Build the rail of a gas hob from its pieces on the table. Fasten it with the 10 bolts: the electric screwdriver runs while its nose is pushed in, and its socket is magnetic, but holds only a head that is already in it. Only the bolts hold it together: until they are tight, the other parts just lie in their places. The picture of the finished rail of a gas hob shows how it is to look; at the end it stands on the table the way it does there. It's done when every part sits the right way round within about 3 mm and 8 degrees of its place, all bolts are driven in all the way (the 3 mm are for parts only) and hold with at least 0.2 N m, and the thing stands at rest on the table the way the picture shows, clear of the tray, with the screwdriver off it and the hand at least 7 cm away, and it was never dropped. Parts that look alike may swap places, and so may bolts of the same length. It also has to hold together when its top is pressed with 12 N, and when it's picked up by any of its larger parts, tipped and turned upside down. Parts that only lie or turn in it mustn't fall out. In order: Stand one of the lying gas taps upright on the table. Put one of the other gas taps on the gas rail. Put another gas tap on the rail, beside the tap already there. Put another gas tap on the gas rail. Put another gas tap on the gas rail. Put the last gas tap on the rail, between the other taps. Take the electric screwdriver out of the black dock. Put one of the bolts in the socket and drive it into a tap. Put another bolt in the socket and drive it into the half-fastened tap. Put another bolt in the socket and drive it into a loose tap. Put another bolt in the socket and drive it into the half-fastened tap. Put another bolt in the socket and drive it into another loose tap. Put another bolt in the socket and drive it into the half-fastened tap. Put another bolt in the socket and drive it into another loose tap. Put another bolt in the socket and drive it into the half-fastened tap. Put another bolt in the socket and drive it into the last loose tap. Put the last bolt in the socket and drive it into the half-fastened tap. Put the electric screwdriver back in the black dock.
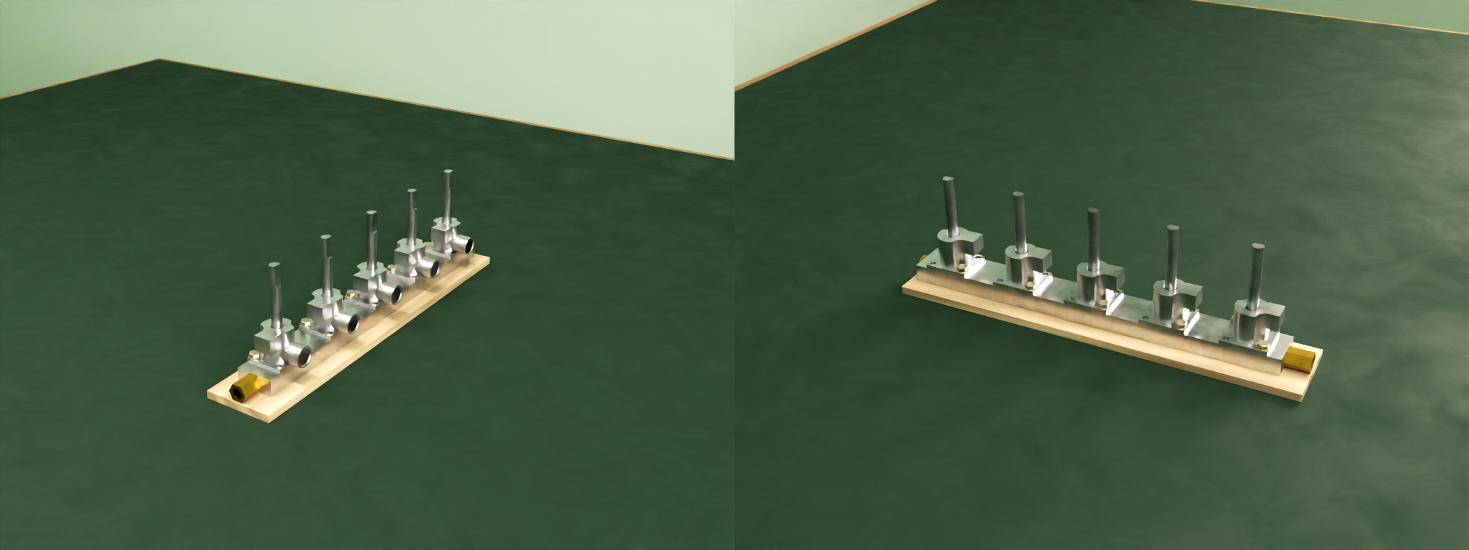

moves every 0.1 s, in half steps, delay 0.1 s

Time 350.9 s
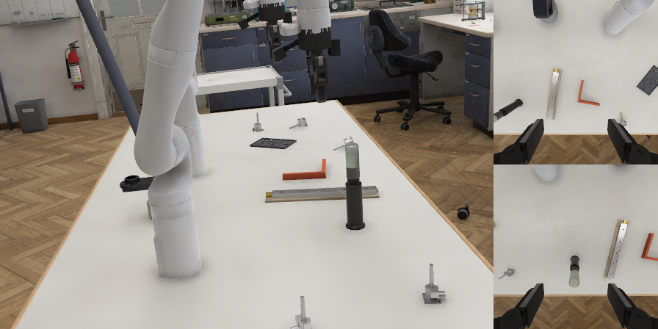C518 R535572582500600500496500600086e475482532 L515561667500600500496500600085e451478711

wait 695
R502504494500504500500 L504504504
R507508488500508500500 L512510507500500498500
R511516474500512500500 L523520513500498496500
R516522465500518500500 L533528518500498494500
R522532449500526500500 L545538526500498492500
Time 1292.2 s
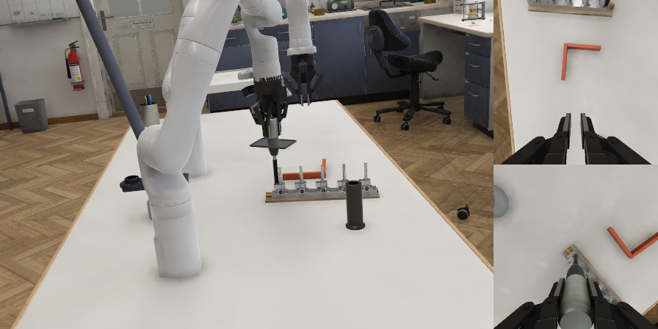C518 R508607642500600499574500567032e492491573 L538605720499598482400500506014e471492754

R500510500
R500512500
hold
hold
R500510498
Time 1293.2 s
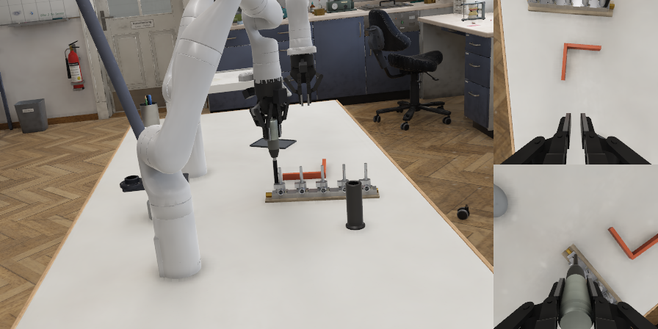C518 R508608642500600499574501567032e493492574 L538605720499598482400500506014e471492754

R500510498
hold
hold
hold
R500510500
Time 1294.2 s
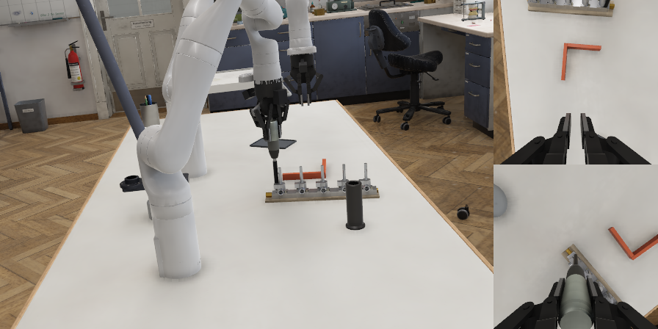C518 R508609642500600499574501568032e493492574 L538605720499598482400500506014e471492754

hold
R500512500
hold
hold
hold
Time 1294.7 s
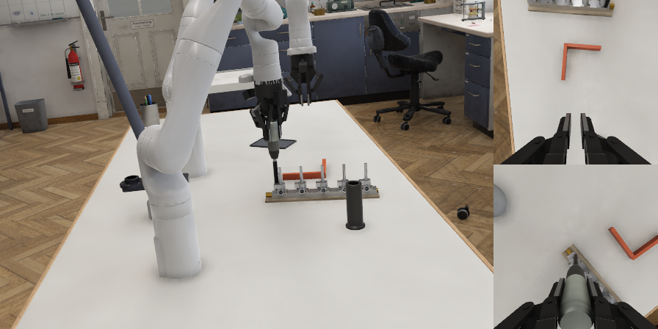C518 R508609642500600499574501568032e493492574 L538605720499598482400500506014e471492754

hold
R498512498
hold
hold
hold
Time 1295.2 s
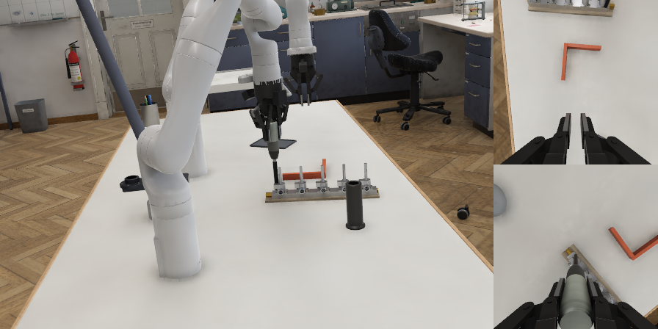C518 R508609642500600499574500568032e493492574 L538605720499598482400500506014e471492754

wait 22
R500506500
R500490500
R500474500
R500480498
hold
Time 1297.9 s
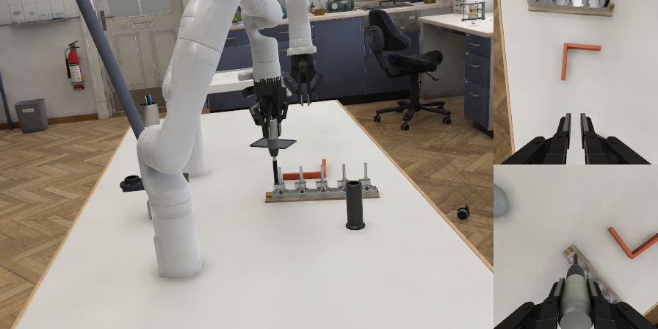C518 R508605642501600500574500568032e492491573 L538605720499598482400500506014e471492754

hold
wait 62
R500496500
R500490500
R500482500
R500474500
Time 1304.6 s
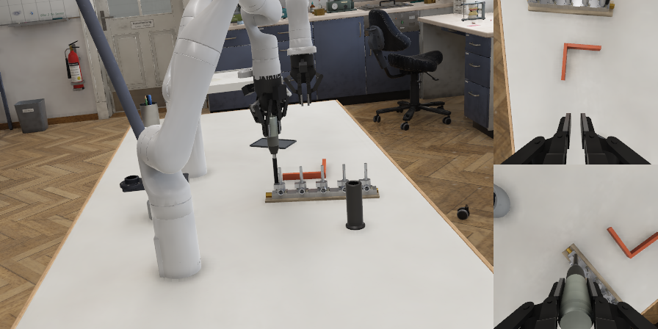C518 R508605641500600500574500567032e491491572 L538605720499598482400500506014e471492754

R500462500
R500444500
R500432500
R504426498
R510428492
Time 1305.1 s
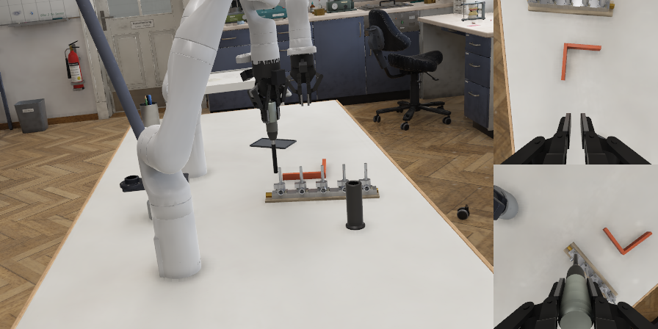C518 R508591641501600500574500567032e487488568 L538605720499598482400500506014e471492754

R519436479
R528448463
R536462452
R545476440
R556488427
